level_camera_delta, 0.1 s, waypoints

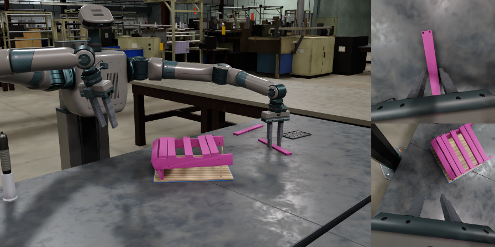R -287 348 1391, 22 95 20, 82 -7 -56, 48. L 423 566 1811, 0 100 1, -94 1 -34, 42. Base. Camera 582, 0 24 97, 100 1 0

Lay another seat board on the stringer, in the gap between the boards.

R500500499500500500500 L500501500500500500500
